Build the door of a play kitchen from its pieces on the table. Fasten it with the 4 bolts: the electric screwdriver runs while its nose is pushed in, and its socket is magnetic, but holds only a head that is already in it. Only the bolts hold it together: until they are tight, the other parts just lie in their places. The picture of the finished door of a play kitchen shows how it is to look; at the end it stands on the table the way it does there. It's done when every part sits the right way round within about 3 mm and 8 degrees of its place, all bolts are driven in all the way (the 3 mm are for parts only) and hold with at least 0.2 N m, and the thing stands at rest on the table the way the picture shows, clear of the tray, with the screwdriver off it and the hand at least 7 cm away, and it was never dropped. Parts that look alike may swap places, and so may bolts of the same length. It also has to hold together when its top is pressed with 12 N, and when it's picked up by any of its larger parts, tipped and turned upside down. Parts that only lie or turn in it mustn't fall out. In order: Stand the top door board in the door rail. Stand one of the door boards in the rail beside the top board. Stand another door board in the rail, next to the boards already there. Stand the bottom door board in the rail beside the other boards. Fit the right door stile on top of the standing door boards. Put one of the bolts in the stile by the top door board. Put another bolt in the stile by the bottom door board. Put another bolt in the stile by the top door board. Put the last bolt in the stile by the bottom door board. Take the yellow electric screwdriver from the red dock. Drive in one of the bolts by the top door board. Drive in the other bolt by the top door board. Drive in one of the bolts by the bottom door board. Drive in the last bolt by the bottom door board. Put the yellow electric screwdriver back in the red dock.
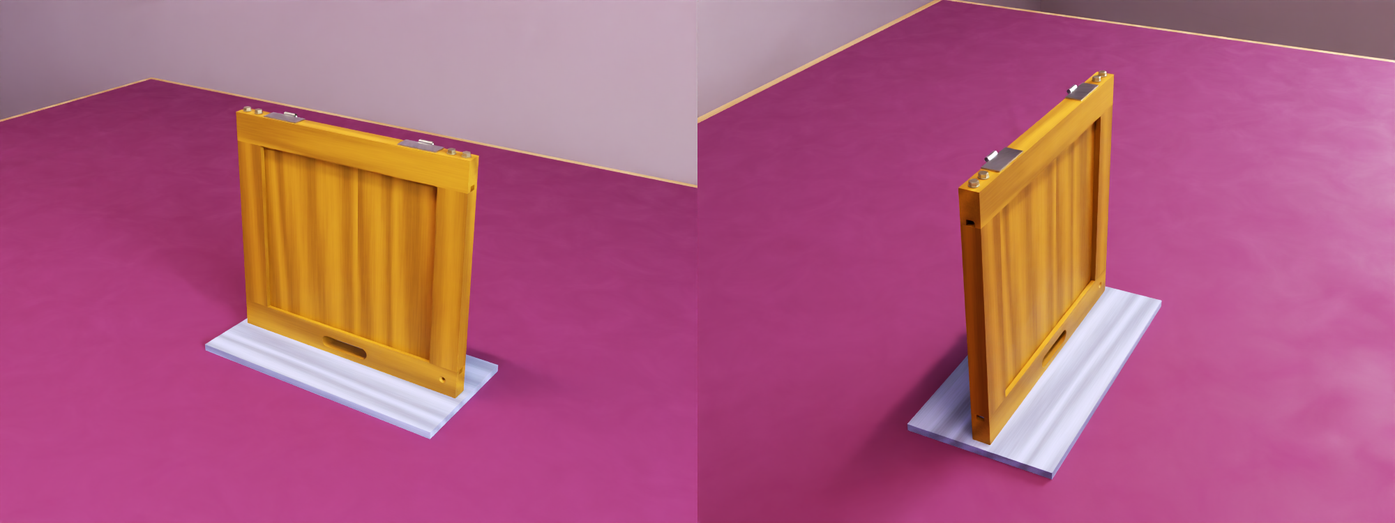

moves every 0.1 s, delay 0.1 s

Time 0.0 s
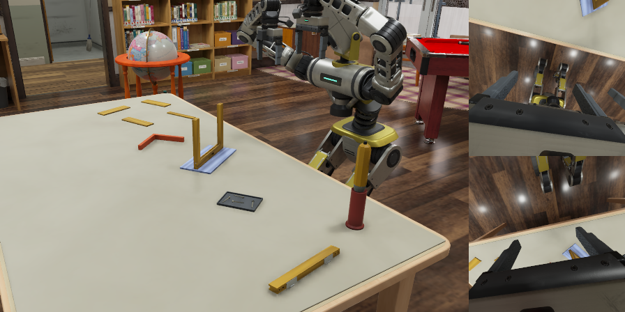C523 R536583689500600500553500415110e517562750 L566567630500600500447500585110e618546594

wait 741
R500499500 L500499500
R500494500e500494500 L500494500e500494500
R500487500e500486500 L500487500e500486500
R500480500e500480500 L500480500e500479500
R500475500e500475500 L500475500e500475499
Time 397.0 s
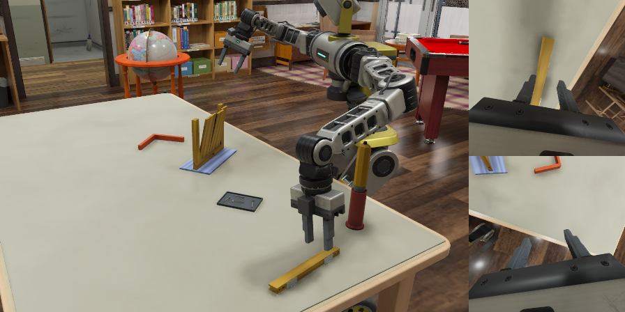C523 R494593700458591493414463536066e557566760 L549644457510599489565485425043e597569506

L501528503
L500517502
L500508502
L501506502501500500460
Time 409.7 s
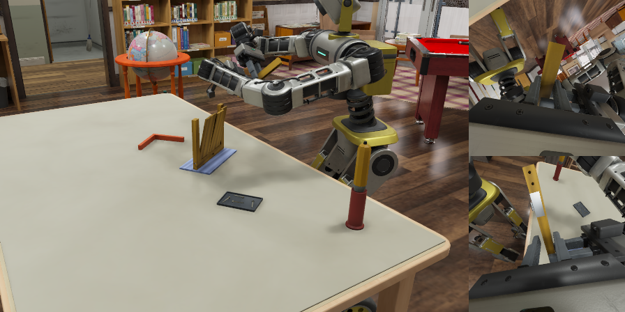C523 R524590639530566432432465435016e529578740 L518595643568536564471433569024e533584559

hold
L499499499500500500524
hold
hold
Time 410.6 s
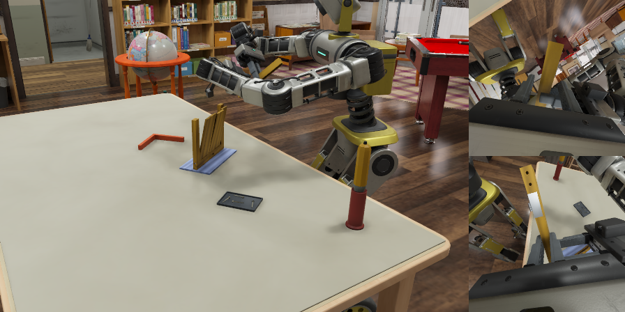C523 R524590639531567432432465435013e529578740 L515593640568536564471433569048e532583559

L487493472490496497503
L498500471483494494500
L508508472478491492494
L515513472475489492500
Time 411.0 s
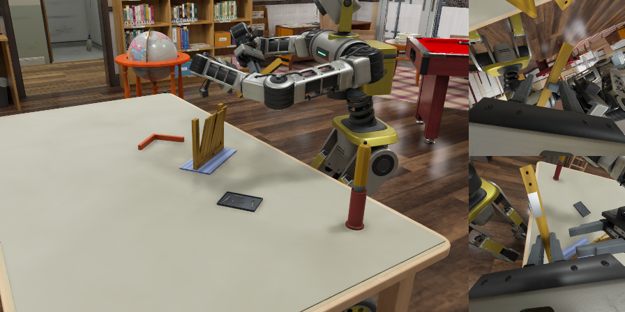C523 R524590639531567432432465435013e529578740 L513593628565545561459453578050e534578551

L518514471474488492500
L517515472474486492500e515485471
L514515473474485492500
R500500500 L512515474474484493500
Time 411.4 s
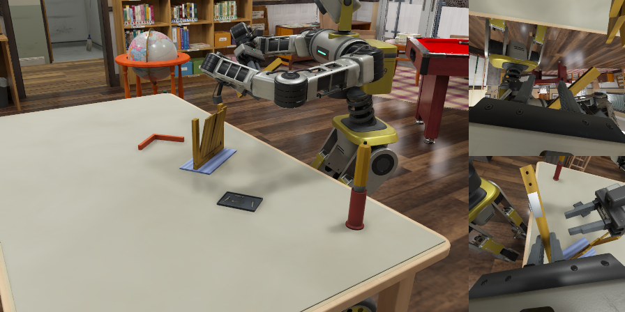C523 R524590639531567432432465435013e530577741 L520599616560560553439491579046e541572538

L511515474475483494500
L511514474476482495503
L510514475476482495497
L507514475476481495500
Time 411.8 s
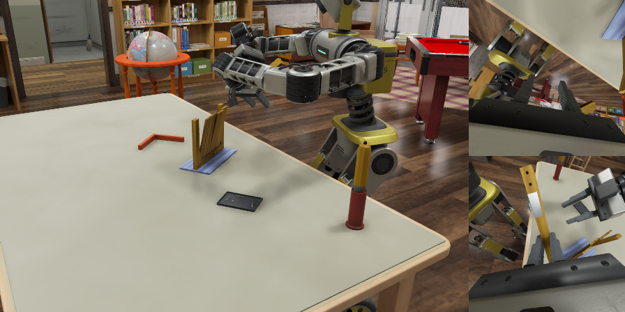C523 R524590639531567432432465435013e530577741 L525606605552573544421522557044e547567529

L505514474477480496497e514485486
Re499503500 L505514473478479498500
L504514473479478499500e515488487
R494504498504505501500 L502513474479477499500
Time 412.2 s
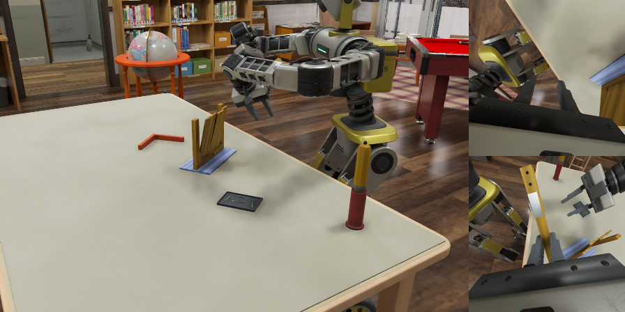C523 R524590639531567432432465435013e530577740 L527613593543584533410539519041e554562523

R486506495510511503500 L500510475480476500500
R481511492516516504500 L501514474481476500500
R477512490518520505500 L500515474481476501497
R476512489518523506500 L499514475482475503500
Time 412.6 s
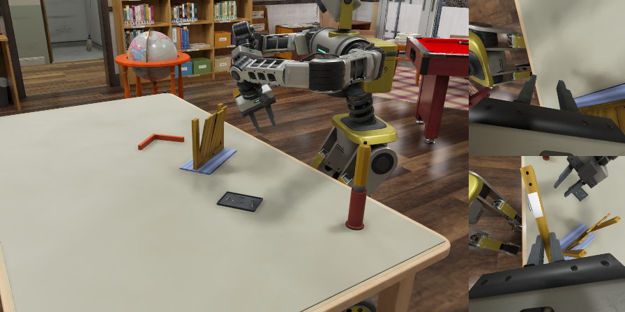C523 R518594636516579440423473443013e526574737 L528617583534591523410539480041e558559520

R477510488518524507500 L498512475483474504500
R478510485517525508500 L496512476484474504500
R479510483515525509500 L494512477485474505500
R481509481513525510500 L493512478486474506500
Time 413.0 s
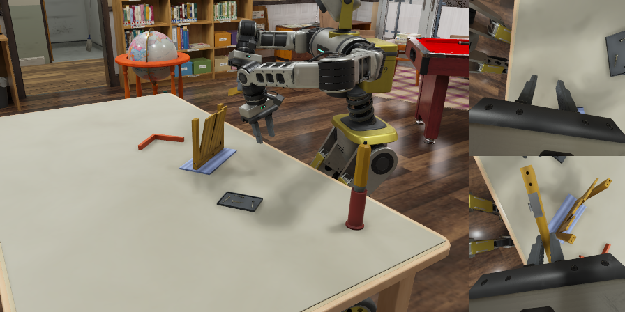C523 R507599629486593465408475470013e514565719 L526623572521597509427522435038e564558516

R483507477512526511500e484480446 L494512478486473507497e508496497
R485505473512526512500 L493511478487473508500
R487504473511525513500 L491511477488473509500
R489502472509525515500 L489511477489473509500
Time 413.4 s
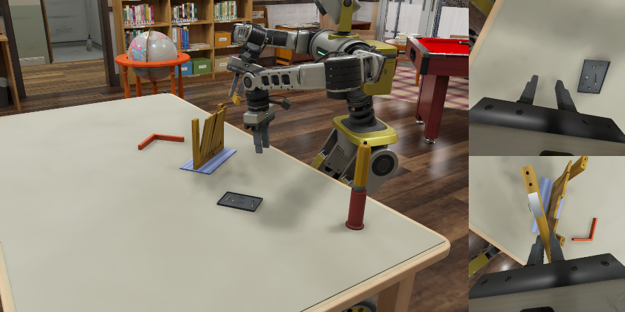C523 R501602620464593489407464497013e510559700 L523628563510599497454502411035e567557515

R491502471508524516500e507479434 L488512477490472510500
R493502470507522516500e516473434 L487511477491473512500
R494502471506520516500e521479438 L486511477492473513503
R495504478504515513500 L486511478493473513500
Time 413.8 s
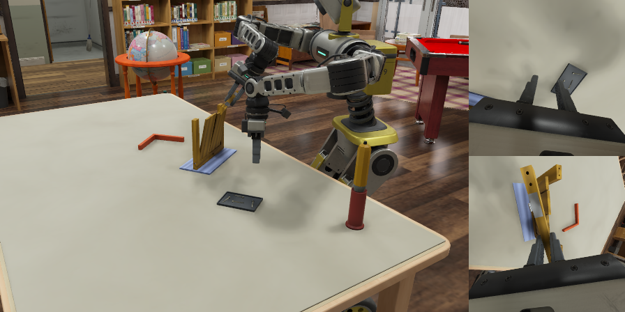C523 R497603607444581516422442522013e513550672 L518633553498599485494485401035e569559514

R494507487502510509500 L484511480494473514493
R493511495501505504500 L483511481494474515500
R492510500 L481511480495474516500
R494508502 L479510480496474517500e496505502
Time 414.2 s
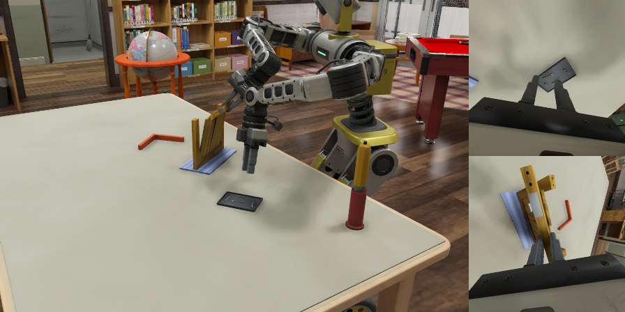C523 R494606602438574527432432529013e518550658 L511637544486595473536479409032e569561513

R496506502e499502502 L479510481497475518500
R498503501 L478508483498476518500
L480508484499478517503
L484508487499483514500
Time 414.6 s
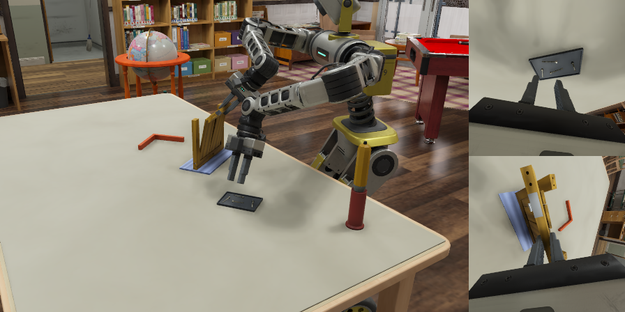C523 R492608603438574526432433529013e518551658 L502642536474589462571491430033e567563515

L489505491500489510496
L494502495500494506500
hold
hold
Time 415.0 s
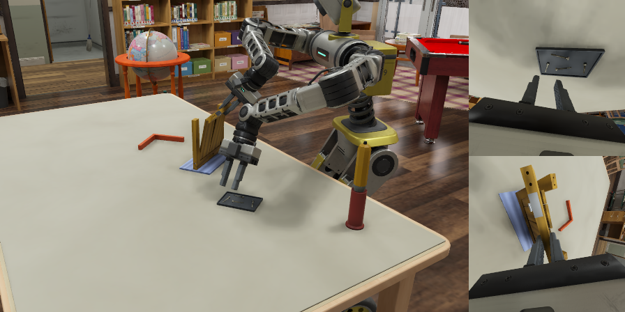C523 R492608603438574526432433529013e518551658 L497644533469585457581500442031e566566515

hold
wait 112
R498502501500501500500
R497503501
R496502502501501499500
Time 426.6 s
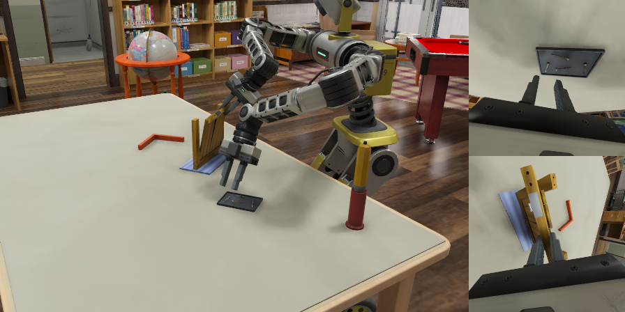C523 R492608603438574527432433530013e518551658 L497644533469585457581500441031e566566515

R496500502500501499500
R496499503499501498500
R495498503499500497500
R494498502499500496500
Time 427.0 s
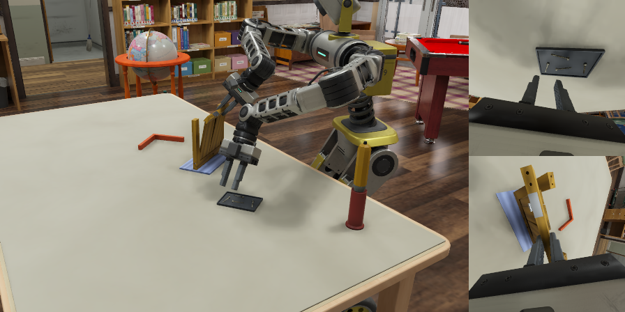C523 R490609604440576527431434531013e517551660 L497644533469585457581500441031e566566515

R494498502498500496500
R494499502498500497500
R494499503498500497500
R494498503499500496500
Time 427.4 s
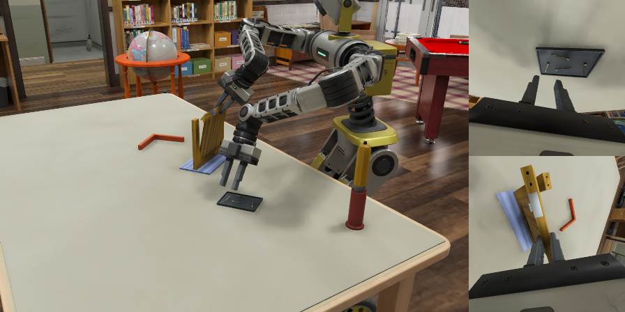C523 R487608605444579525428439532013e516551663 L497644533469585457581500441031e566566515

R494498502498500495500
R495499501497500493500
R496499502496500490500
R498500501495500489500
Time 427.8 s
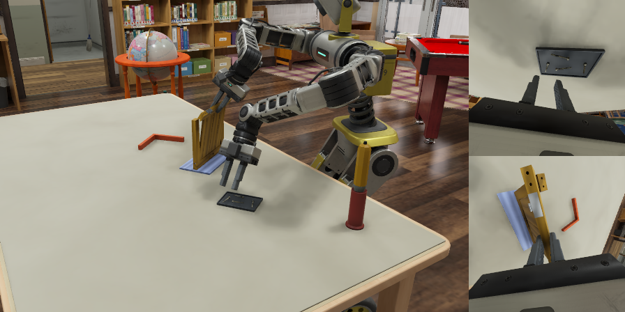C523 R485607606451584523423446534013e515552665 L497644533469585457581500441031e566566515

R499500501494500488500
R499501500494500487500
R498501501494500486500
R499501501494500485500
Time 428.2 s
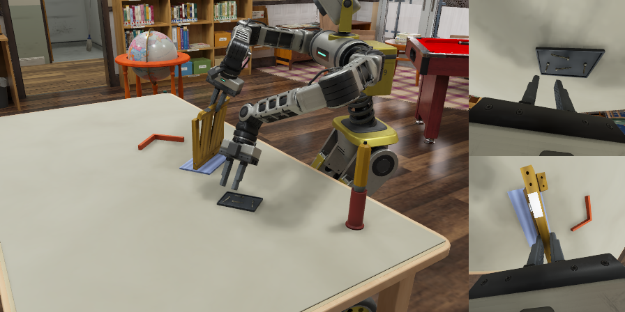C523 R484607606469594515414466538013e513554670 L497644533469585457581500441031e566566515

R499502501494500486500
R499502501495500488500
R499502501497500491500
hold
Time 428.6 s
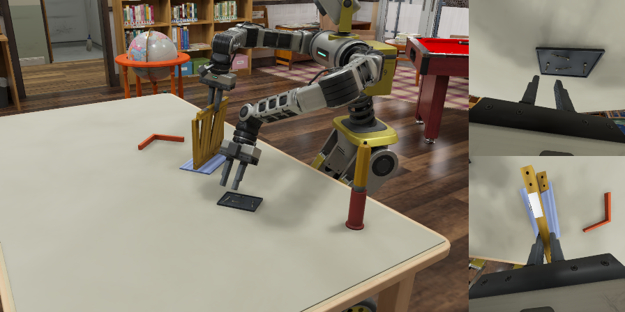C523 R484608606486599507410485540013e512557672 L497644533469585457581500441031e566566515

R500501501500500499500
hold
hold
R500501500
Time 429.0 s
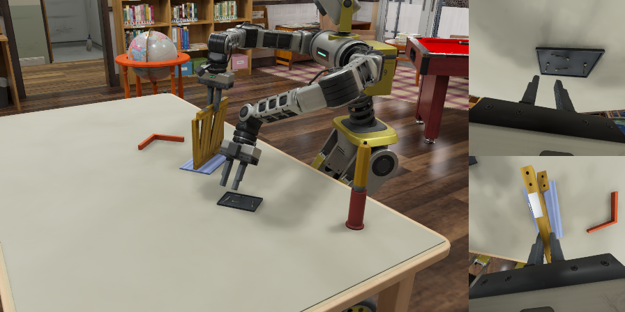C523 R484608606490599505409489540013e511557673 L497644533469585457581500441031e566566515

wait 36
R498500501500500499500
R496500501500500498500
R495500502499500497500
R496500502499500496500
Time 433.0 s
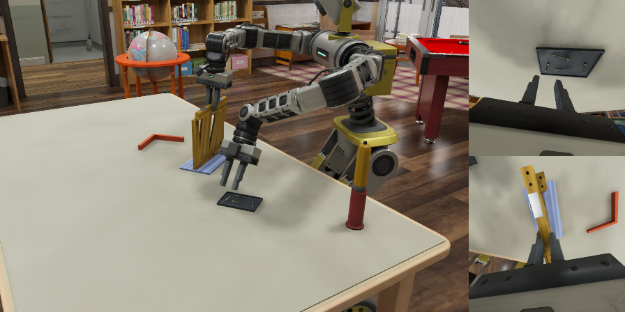C523 R483608607492600504409491540013e511557672 L497644533469585457581500441031e566566515

R495500503499501496500
R495500503499500496500
R495500503498500496500
R496501503499500497500
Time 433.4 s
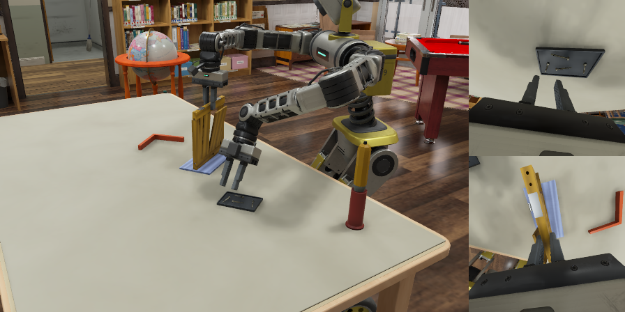C523 R481607608499600501409498540013e511559673 L497644533469585457581500441031e566566515

hold
R500502500500500499500
R500502500
hold
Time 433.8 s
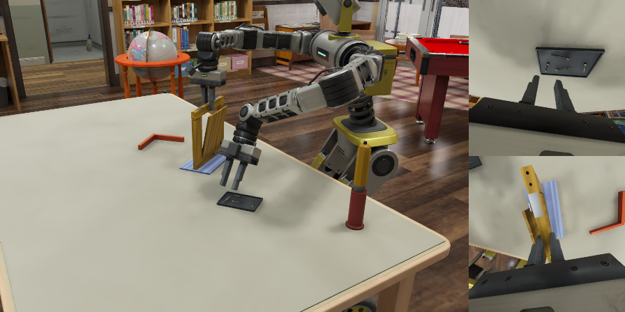C523 R480608608500600500409500540013e511559673 L497643533469585457581500441031e566566515

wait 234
R500501500
R500498500
R501495500501500501500
R503494498503500505500
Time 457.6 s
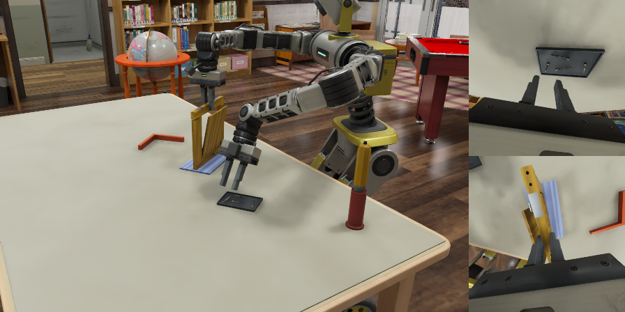C523 R480607608500600501409500540013e511559673 L497644533469585457581500441031e566566515

R506496496504500510500
R511499494507500517500
R514501494510500523500
R517501494511500526500
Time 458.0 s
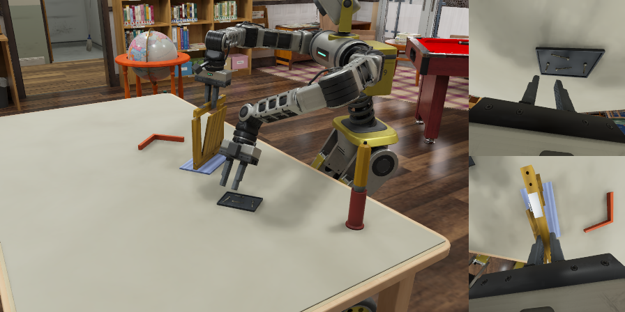C523 R483606607481598509411479540013e512554671 L497644533469585457581500441031e566566515

R518502494511500526500
R516503495510500523500
R513503495509500519500
R507503497506500512500
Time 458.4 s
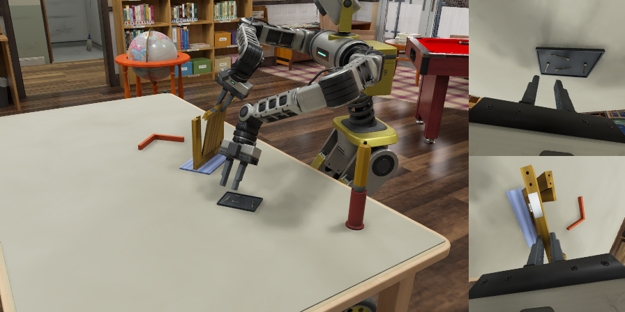C523 R490607604448582523425443533013e516550662 L497644533469585457581500442031e566566515

R502504499503500506500
R498504501501500503500
R497504501
R498503501
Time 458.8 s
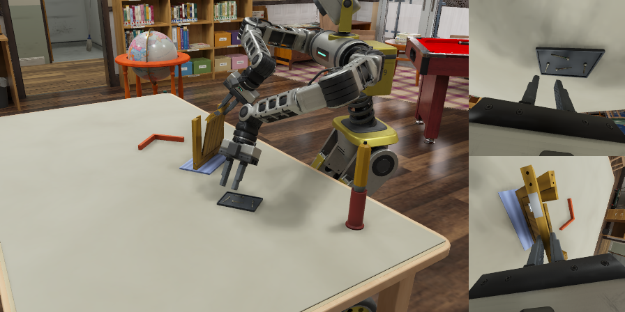C523 R491609604440576527431435531013e517550659 L497644533469585457581500441031e566566515

hold
hold
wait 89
R500499500
R501496500500500499500
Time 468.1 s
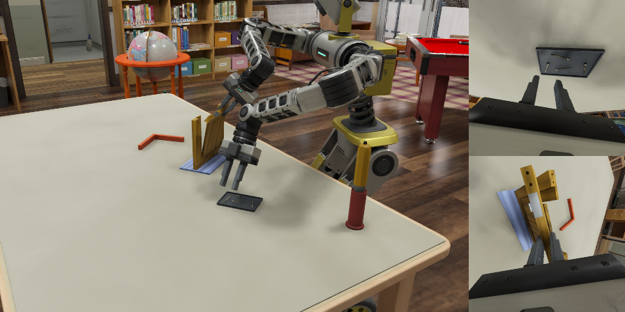C523 R491609604440576527431435531013e517551660 L497644533469585457581500441031e566566515

R503492500500500498500
R500491503497500493500
R494491508495500486500
R488493514493501478500
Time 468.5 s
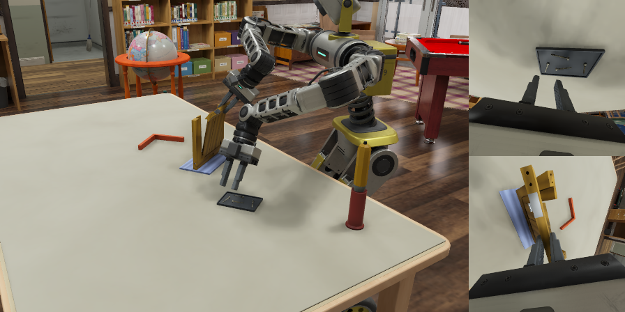C523 R491606605446581524426441532013e515549664 L498644533469585457581500441031e566566515

R484494517492502473500
R480496520492502475500
R478498521494501480500
R482503516497501488500
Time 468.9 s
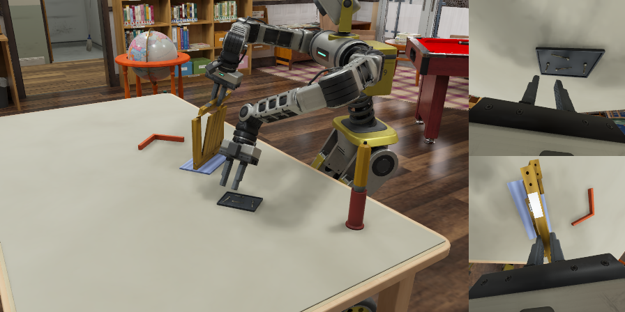C523 R483604613479597515411475539013e511553675 L497644533469585457581500441031e566566515

R489507508499501494500
R497508502
R502507499
R505503498
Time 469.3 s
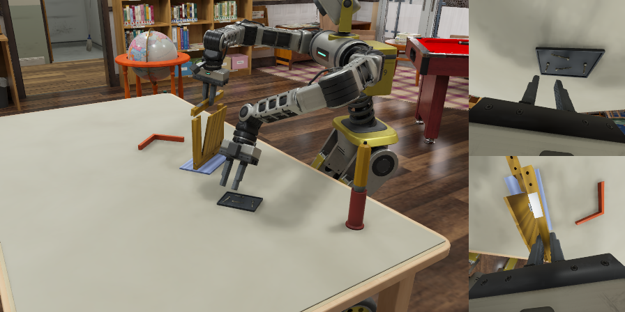C523 R480607616488598514410483540013e511555676 L497644533469585457581500441031e566566515

R507500497
R508499496
R508500496
R507498497500499501500
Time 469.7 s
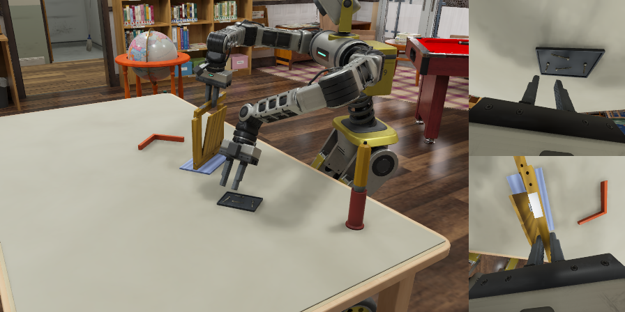C523 R482607615488598514410483540013e511555676 L497644533469585457581500441031e566566515

R506496497500499502500
R505494496501500505500
R506493494502500507500
R508496490504499513500
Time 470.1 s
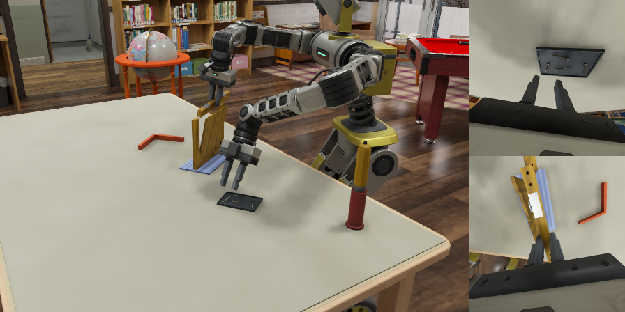C523 R485605613482597515411478539013e512553675 L497644533469585457581500441031e566566515

R511501486506499520500
R514505483508499524500
R514505482508498526500
R509505487506498520500
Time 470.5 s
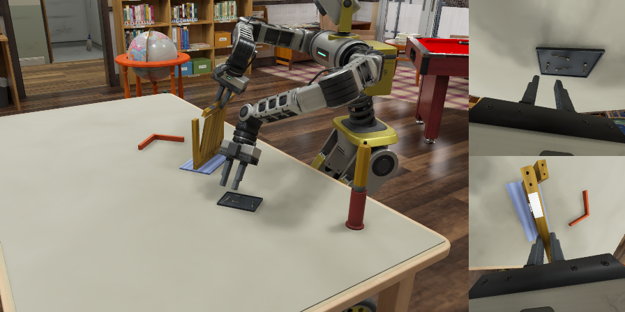C523 R490606607454586523421449534013e516549664 L497644533469585457581500441031e565566515

R503505493504499512500
R498505499502500506500
R497505501
R497504501
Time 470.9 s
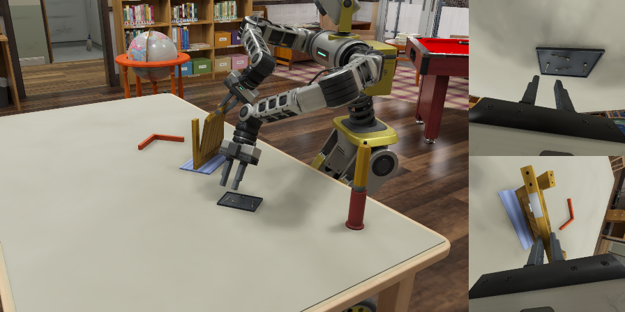C523 R491608604440575527431434530013e517550660 L497644533469585457581500441031e565566515

R497503501
hold
hold
hold
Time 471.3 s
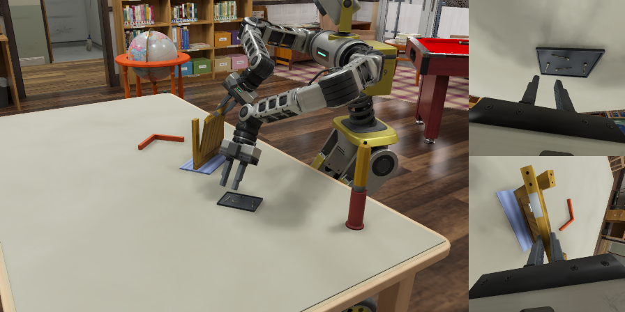C523 R490609605440576526431435530013e517550660 L497644533469585457581500441031e566566515

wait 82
R498499501499500498500
R495499502498500497500
R493499502498500496500
R493499502499500496500
R493499502499500497500
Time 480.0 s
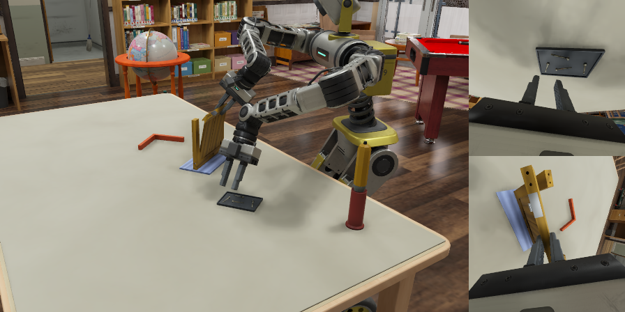C523 R489609605443578525428438532013e516550662 L497644533469585457581500441031e566566515

R494499502498500497500
R495499502498500495500
R495500502497500493500
R497500502496500491500
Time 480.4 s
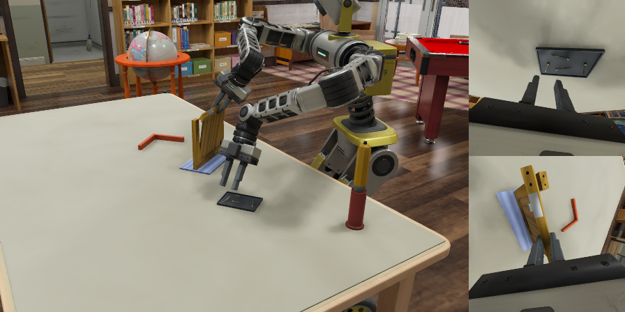C523 R486608606449583523424444533013e515551665 L497644533469585457581500441031e566566515

R499500501495500489500
R499500501494500488500
R499500500494500488500
R499500500495500488500
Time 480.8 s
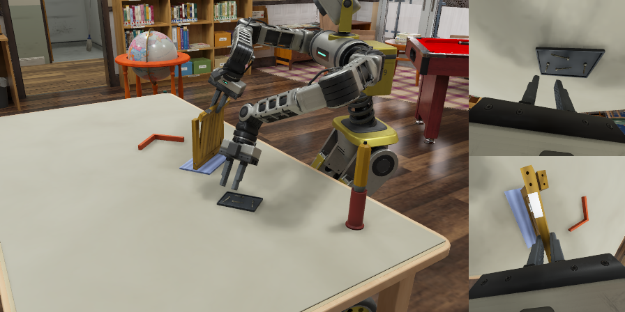C523 R485608607462591517417458536013e513552669 L497644533469585457581500441031e566566515

R499500500495500488500
R499500500496500490500
R499500501497500493500
hold
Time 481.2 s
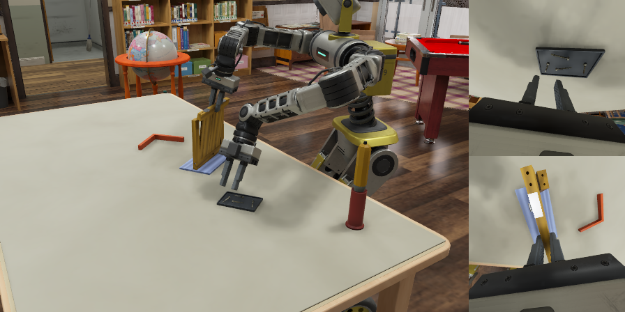C523 R484608607478597510411476539013e512555672 L497644533469585457581500441031e566566515

R500500500
R500500500500500500500
R500500500
hold
hold
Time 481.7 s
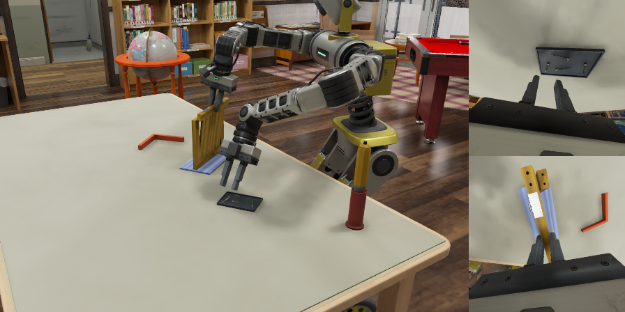C523 R484609607481598509410479539013e512555672 L497644533469585457581500441031e566566515

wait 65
R499500500500500499500
R498499501499500498500
R497499502499500498500
R496499502499500497500
R495499502498500496500
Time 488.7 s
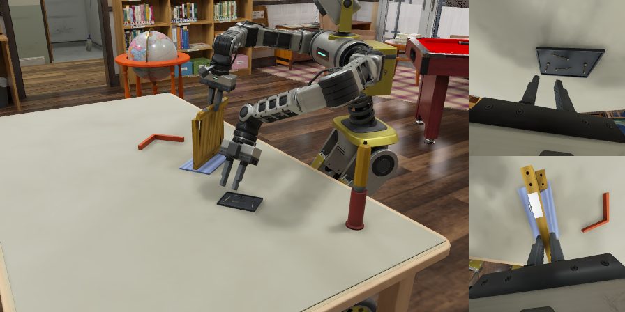C523 R483608607483598508410481539013e512556673 L497644533469585457581500441031e566566515

R495500502498500496500
R495500503497500494500
R497500502497500493500
R497500501497500492500
